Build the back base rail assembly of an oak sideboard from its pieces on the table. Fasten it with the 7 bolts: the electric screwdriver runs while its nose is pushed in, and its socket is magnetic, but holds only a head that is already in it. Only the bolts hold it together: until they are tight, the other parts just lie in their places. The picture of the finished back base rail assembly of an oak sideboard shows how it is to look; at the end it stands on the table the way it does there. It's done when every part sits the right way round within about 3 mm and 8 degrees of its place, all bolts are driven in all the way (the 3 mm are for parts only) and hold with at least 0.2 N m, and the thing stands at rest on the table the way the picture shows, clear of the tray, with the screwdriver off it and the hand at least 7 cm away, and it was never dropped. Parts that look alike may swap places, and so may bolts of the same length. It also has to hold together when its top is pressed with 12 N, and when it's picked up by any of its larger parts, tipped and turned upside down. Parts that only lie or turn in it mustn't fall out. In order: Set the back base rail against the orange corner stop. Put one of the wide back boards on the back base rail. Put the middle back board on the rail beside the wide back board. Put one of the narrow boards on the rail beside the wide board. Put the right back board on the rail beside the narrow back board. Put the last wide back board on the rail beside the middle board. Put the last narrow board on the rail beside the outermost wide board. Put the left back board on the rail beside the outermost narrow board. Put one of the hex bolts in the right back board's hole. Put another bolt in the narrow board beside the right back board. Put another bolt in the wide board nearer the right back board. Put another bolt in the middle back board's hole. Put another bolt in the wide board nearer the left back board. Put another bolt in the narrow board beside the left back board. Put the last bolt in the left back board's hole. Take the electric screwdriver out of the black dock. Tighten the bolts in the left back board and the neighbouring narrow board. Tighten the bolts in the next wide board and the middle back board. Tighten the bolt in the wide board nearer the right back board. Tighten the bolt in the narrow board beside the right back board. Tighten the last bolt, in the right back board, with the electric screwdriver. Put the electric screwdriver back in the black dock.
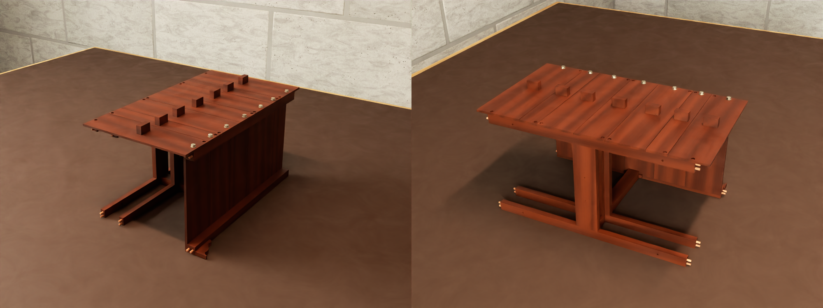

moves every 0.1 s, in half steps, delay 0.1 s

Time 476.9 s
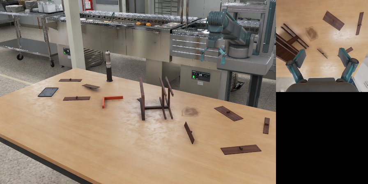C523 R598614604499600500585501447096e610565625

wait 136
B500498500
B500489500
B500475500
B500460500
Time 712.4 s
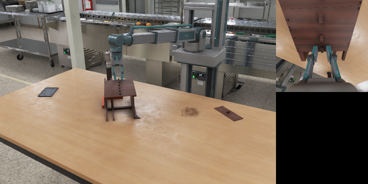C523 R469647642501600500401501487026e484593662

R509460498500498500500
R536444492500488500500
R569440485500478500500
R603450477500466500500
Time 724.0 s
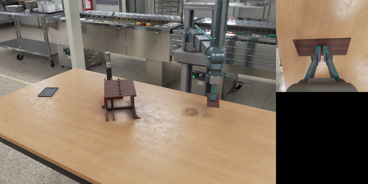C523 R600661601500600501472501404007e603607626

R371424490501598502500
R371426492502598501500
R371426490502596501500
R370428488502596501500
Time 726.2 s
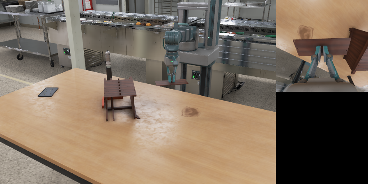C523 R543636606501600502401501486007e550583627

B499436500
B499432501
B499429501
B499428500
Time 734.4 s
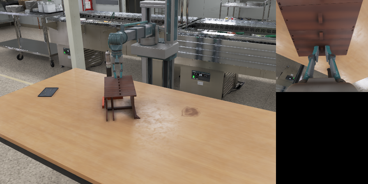C523 R467647654500600502401500487026e473593677

R500498500
hold
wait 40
R498484499
R496464501500498500487
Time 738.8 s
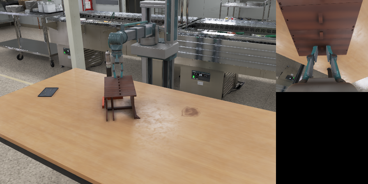C523 R467647654500600502401500487026e473593677

R475446507500492500500
R443440516500484500500
R408450527498474499500
R381468533498466499500
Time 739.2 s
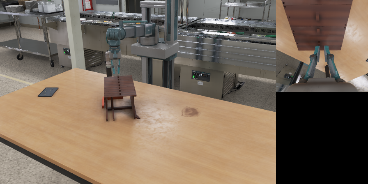C523 R463639655500600502402500483013e470588678

R364486536498462499500
R355498537500460500500
R352510539500460500500
R356518540500458500500
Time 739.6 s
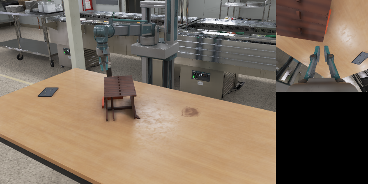C523 R445637660500600501406501466013e453584682

R359526539498458499500
R361532537498458499500
R361538537500460500500
R361542537499460502500
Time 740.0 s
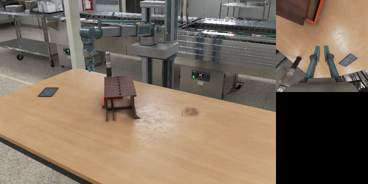C523 R421641666501600501417501444013e433587688

R359544537499460502500
R359544537498458501500
R361542539498458499500
R361544539500458500500
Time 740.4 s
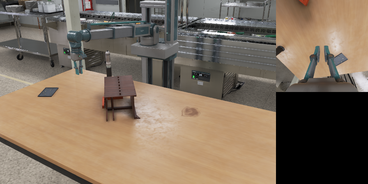C523 R400647672500600500431500428013e415593692

R360544541500460500500
R360544541500460500500
R361544539500460500500
R361546539499458502500
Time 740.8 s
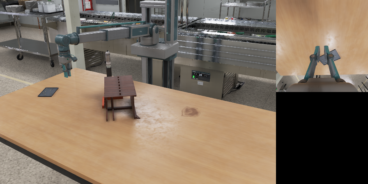C523 R378654678501600500448501414013e395599697

R361548537499458502500
R361548537498458501500
R362546535498460499500
R359546537498460499500
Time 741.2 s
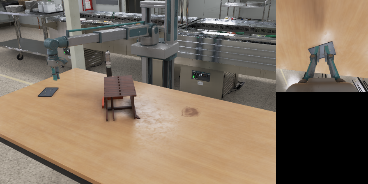C523 R360660683500600500466500406013e376605702

R360548535500460500500
R364550536500460500500
R391552530500468500500
R427556522500478500500
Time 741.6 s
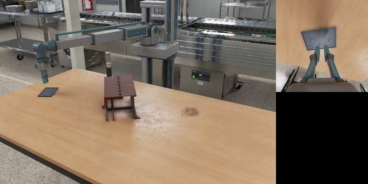C523 R336668689501600500489500401013e356611706

R460546513
R484528505
hold
hold
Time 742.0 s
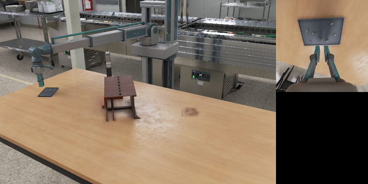C523 R329675691501600500496500400013e347618708

hold
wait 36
R502502499500512500500
R506502495501530498500
R511504491499552496500
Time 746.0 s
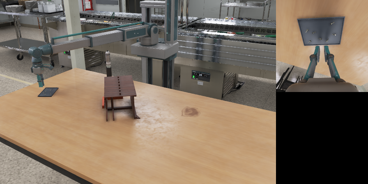C523 R329675691501600500496500400013e347618708

R514504488498570491500
R517506486497580491500
R517506484497586491500
R517506484495588490500
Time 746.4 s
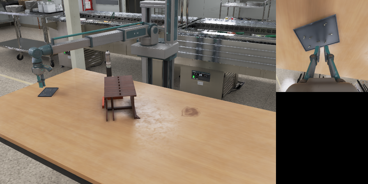C523 R331676689504600499465500406013e347619707

R515506484495590490500
R515504484494590492500
R515504486492592493500
R515504484492592493500
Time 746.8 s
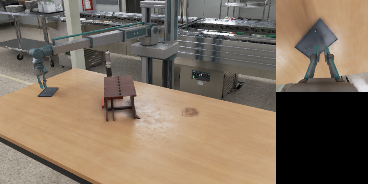C523 R334677687507600493426500432013e348620708

R515506486491592495500
R513506483491590495500
R513506483490590497500
R513504485490584499500
